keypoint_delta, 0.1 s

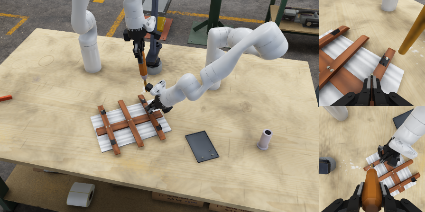R -76 727 1015, 9 99 -3, -12 -2 -99, 30. L -43 960 943, -53 75 40, 57 -4 82, 2. Camera 1014, 0 71 70, 100 0 0

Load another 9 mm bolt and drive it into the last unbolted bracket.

R491455497528494462533495522 L507482498499501496504501504
